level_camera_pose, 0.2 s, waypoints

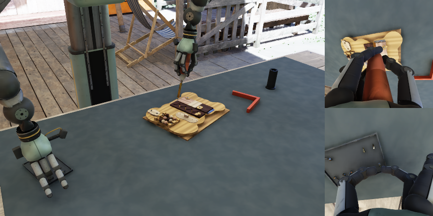R -352 625 675, 16 99 -3, 58 -11 -81, 8, tips 0 -13 129, 23 103 129, 0 12 131, -23 101 130. L 97 495 1182, -11 98 -17, 84 18 51, 27, tips 0 15 144, 23 0 146, 0 -30 147, -23 -1 146. Base. Camera 644, 0 50 87, 100 0 0
R412656419516599497558489419008t500500500i500500500m500500500r500500500 L524624546489598483584518551027t500500500i500500500m500500500r500500500 B500500500

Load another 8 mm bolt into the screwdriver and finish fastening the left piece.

R412656419516599498558489419008r500501499 L524624546490598484584517551012t500483492i500501500m500527491
